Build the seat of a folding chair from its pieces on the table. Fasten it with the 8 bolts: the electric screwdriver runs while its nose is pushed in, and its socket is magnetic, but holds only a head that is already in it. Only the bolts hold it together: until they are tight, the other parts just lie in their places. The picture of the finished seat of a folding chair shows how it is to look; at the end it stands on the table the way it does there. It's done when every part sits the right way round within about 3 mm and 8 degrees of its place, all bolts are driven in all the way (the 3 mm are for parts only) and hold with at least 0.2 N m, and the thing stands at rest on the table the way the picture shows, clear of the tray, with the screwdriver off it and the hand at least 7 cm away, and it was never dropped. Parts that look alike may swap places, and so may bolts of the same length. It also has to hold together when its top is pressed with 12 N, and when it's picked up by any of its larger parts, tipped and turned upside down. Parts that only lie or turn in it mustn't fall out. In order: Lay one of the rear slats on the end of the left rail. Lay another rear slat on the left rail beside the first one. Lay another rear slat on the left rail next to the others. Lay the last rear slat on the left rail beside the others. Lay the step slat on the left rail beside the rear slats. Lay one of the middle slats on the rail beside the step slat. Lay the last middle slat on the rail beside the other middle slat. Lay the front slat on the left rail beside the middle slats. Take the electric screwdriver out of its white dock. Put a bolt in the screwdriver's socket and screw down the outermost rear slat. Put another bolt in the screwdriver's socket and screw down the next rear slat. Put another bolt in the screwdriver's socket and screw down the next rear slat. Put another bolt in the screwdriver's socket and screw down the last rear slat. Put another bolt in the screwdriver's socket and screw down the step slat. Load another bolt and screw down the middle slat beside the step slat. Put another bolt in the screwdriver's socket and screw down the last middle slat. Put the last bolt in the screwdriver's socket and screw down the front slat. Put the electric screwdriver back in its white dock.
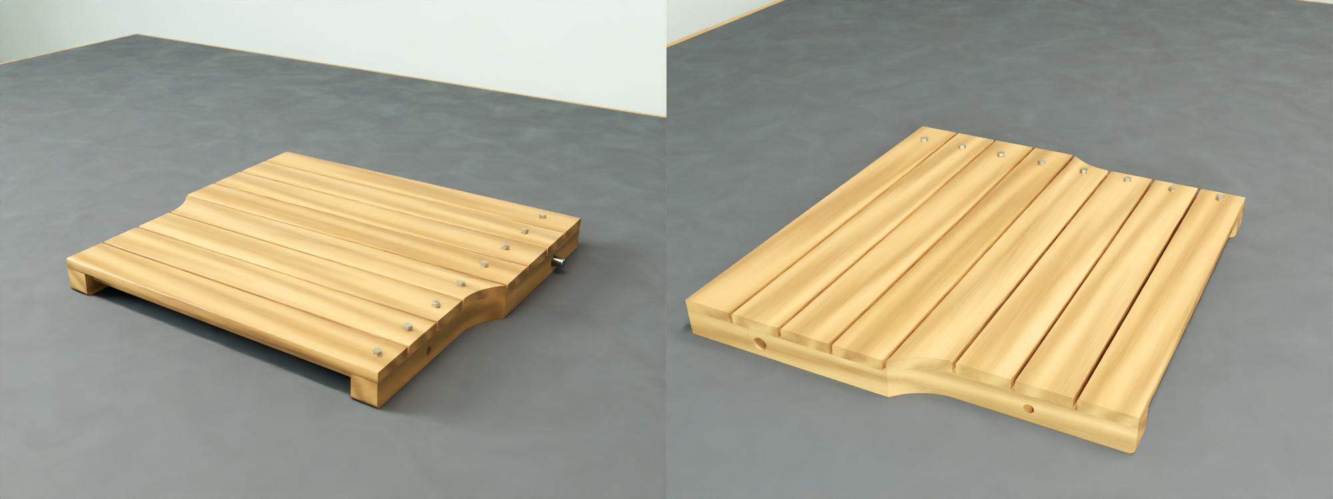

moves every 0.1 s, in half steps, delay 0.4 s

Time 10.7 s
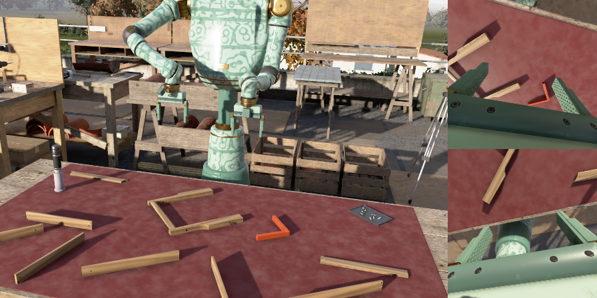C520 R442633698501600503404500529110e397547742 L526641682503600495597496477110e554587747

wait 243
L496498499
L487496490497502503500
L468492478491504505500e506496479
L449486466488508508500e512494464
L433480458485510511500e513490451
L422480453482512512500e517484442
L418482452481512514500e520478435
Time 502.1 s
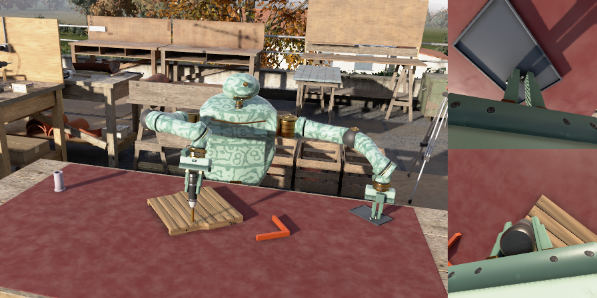C520 R471674603492594467404502529032e427624673 L661713641503600496596496471020e650648710

L494498487
L493498484
L492502484
L496500490
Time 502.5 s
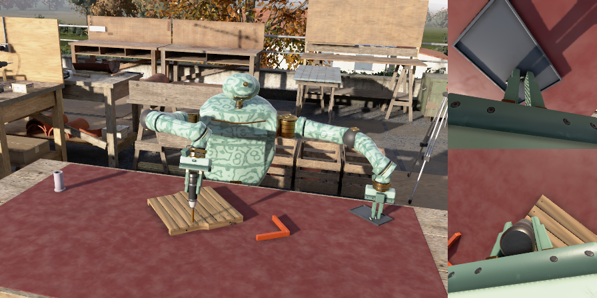C520 R472674603492594467404502529032e427624673 L661712640503600495596496471011e650648709

L497498497
hold
L500498500500502500496
hold
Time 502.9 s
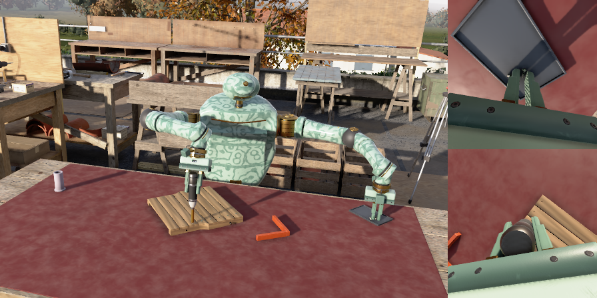C520 R472674603492594467404502529032e427624673 L660713638503600496596496471011e648648706

hold
hold
L498500499
L500504500
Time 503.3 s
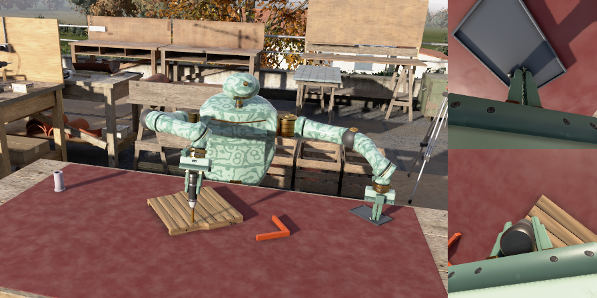C520 R472674603492594467404502529032e427624673 L660713638503600496595496470003e648648706

L500504500
hold
hold
hold
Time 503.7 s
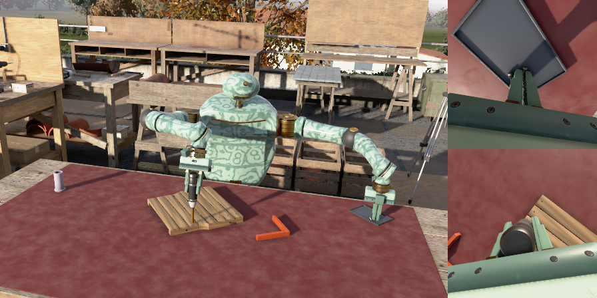C520 R471674603492594467404502529032e427624673 L659713637503600495595496470003e648648706

L500504500500498500495
hold
hold
hold
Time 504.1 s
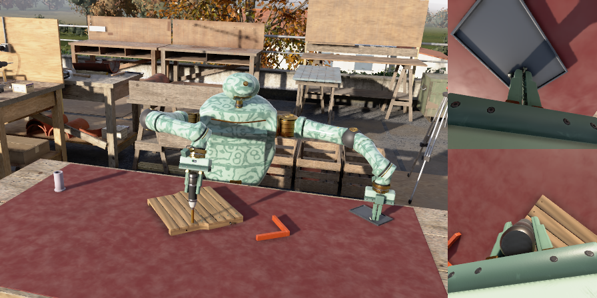C520 R471674603492594467404502529032e427624673 L659713637503600495595496470003e648648706

hold
hold
hold
hold
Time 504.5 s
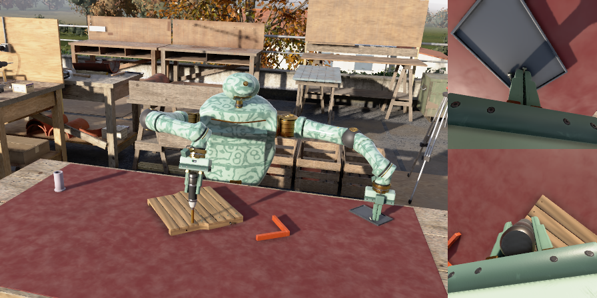C520 R471674603492594467404502529032e427624673 L660713637503600496596496471001e648648706

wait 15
L500498500
R500506500 L500488500
R498508499 L494472500
L482460501501496503500
R497510501 L457462500504486506500
